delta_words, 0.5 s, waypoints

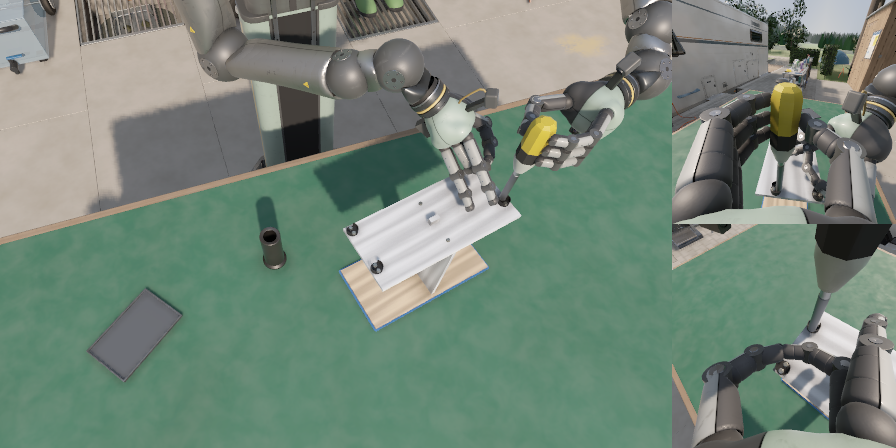R 275 638 482, 74 61 -28, -35 -1 -94, 0, tips 0 -8 128, 23 91 139, 0 4 129, -23 89 140. L 301 522 435, -82 -1 -57, -57 1 82, 26, tips 0 24 145, 23 -20 146, 0 -20 146, -23 -20 147. Base. Camera 1634, 2 87 49, 100 -2 0

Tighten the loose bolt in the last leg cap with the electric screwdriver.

R right 0t500501499i500503497m500499499r500505496 L right 0 close 15t500475489i500513495m500513496r500514496 B500500500
